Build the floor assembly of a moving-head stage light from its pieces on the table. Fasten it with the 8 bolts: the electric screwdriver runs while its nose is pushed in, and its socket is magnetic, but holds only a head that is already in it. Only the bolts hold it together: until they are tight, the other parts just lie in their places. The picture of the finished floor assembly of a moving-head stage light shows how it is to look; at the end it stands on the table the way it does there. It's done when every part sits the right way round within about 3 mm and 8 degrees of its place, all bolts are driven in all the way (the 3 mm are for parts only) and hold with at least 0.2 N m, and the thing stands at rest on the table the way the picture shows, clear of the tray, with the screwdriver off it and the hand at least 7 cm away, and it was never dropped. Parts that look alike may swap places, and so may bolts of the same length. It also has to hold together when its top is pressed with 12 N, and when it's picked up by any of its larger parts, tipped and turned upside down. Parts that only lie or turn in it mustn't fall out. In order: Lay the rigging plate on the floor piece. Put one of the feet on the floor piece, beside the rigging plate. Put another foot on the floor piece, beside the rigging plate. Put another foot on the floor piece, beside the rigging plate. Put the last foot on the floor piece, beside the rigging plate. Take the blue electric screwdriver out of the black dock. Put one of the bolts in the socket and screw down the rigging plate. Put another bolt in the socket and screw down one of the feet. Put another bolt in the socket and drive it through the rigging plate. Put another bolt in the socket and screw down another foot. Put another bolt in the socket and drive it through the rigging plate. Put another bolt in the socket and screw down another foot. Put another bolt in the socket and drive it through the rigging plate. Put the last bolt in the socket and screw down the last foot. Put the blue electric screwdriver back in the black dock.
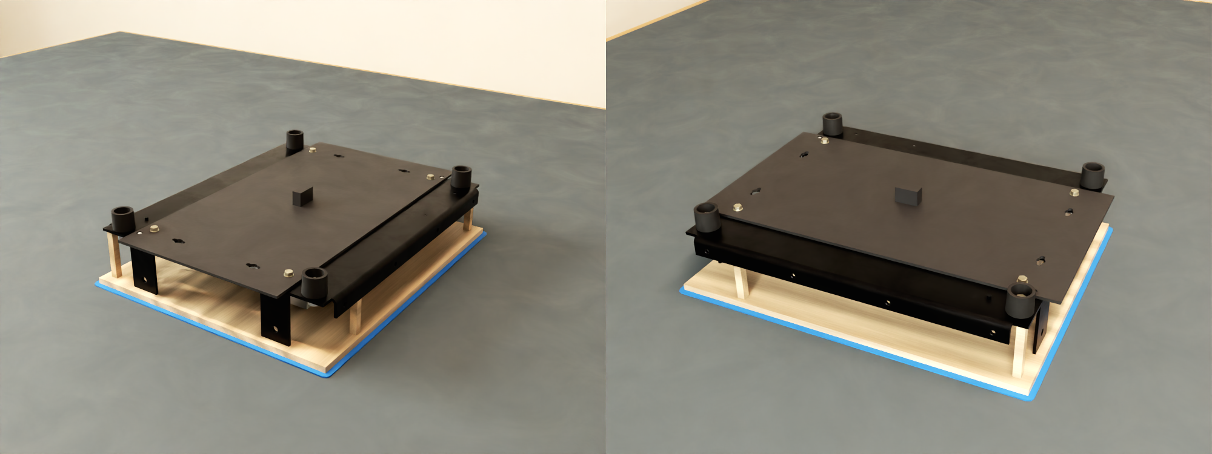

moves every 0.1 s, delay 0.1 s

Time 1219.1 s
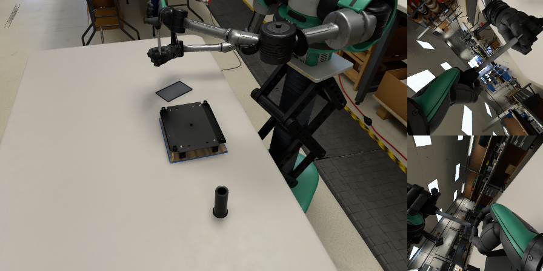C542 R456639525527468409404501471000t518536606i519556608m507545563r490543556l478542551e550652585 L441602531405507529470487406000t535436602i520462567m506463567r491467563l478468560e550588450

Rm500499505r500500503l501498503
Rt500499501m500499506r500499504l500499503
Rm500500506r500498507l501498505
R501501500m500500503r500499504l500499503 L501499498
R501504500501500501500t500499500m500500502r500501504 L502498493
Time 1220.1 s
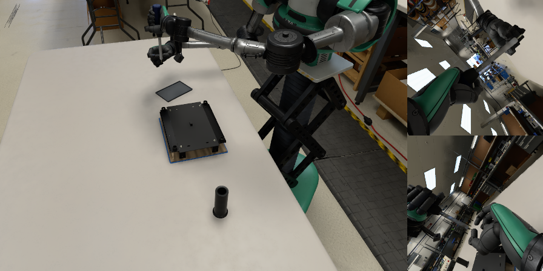C542 R458641525534491406406495466002t518534606i518560608m507544572r490541565l478540558e548649591 L444607516404507525474487404000t535436602i520462567m505463567r491467563l478468560e556591438

R507497499523494515500m499500502r500499501 L509521451500494500500
R507496499524494515500r500500501 L509521451500494500500
R507496498524494515500e488483528 L509522452500494499500
R507496498523495515500m500500501 L510522452500493499500
R506496498523494515500 L511522452500493500500
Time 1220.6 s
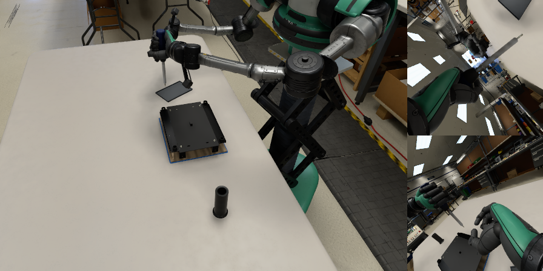C542 R462642524539539417413487453002t518534606i518560608m506544574r490540566l478540560e542642604 L449618490401507514485487402000t535436602i520462567m505463567r491467563l478468560e568599424

R506497498523494514500 L511522452500493500500
R506497497523494514500 L510521451500493500500i501493492
R505497497523495515500 L509521450500493499500
R506497497523494515500 L510523450500493499500
R507497496523494515500 L510522451500494500500
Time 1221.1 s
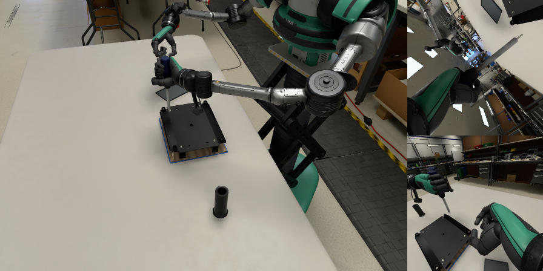C542 R465642524529581449423488438002t518534606i518560608m506543574r490540566l478540560e534632613 L455631461400507501498487401000t535436602i520462567m506463567r491467562l478468560e581608417

R508497496523494515500 L510522452499494500500
R508497495523494515500 L509521456500495500500
R508498496523494514500 L507520461500496499500
R507499496521495513500 L505518471
R506500498518496512500 L503513483500499500500l499491487
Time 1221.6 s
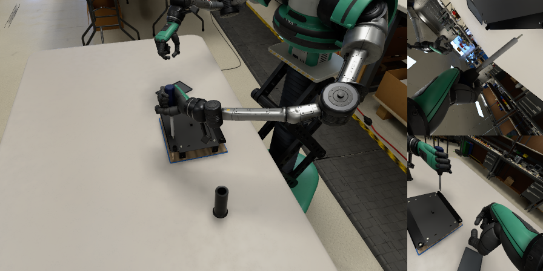C542 R467642523509599487431496427002t518534606i518560608m506543574r490540566l478540560e524621616 L459642441400507495505487401000t535436602i520462567m506463567r491467562l478468560e589614416

R505500498515497510500 L502509493500499500500r498490491
R504499499510497507500 L501504498
R503499499506498504500
hold
hold
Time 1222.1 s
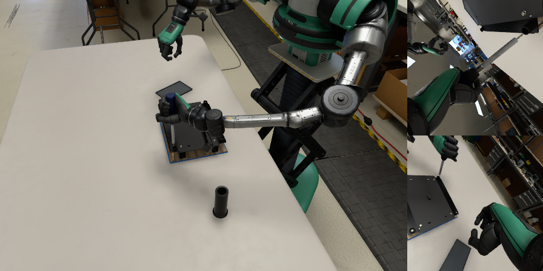C542 R468642524500600501434500425002t518534606i518560608m506543574r490540566l478540560e520619615 L459644440400507494505487401000t535436602i520462567m505463567r490467563l478468560e590616416

hold
hold
Lr499490491
L500499500
hold
hold
Ll500490487
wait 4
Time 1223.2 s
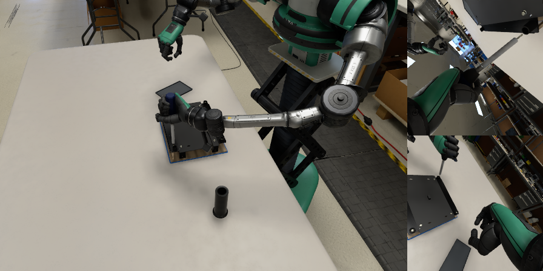C542 R468642524500600501434500425002t518534606i518560608m506543574r490540566l478540560e520619615 L459644440400507494505487401000t535436602i520462567m505463567r490467563l478468560e589616416

Lr499490491
hold
hold
hold
hold
Li501493492
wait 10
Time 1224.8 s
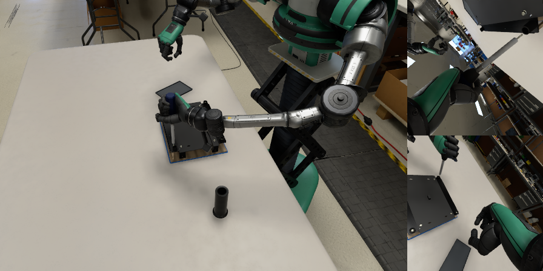C542 R468642524500600501434500425002t518534606i518560608m506543574r490540566l478540560e520619615 L459644440400507494505487401000t535436602i520462567m505463567r491467563l478468560e589616416

hold
hold
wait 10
L501500501
L502501501
L503504500
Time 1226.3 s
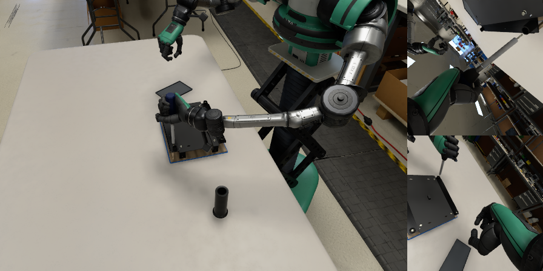C542 R468642524500600501434500425002t518534606i518560608m506543574r490540566l478540560e520619615 L459644440400507494505487401000t535436602i520462567m505463567r491467563l478468560e590616416

L503506500
L502506500
L501504501r500490490
hold
hold
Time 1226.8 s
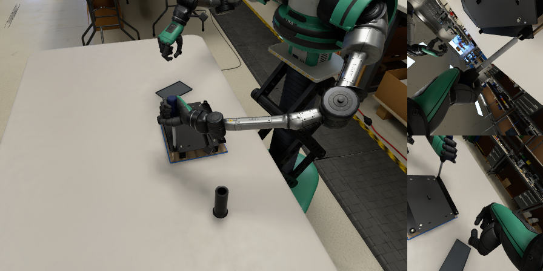C542 R468642524500600501434500425002t518534606i518560608m506543574r490540566l478540560e520619615 L460647441400507494505487401000t535436602i520462567m505463567r491467562l478468560e590618417

hold
Lr499490491
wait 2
Ll499491486
Lr498490491
hold
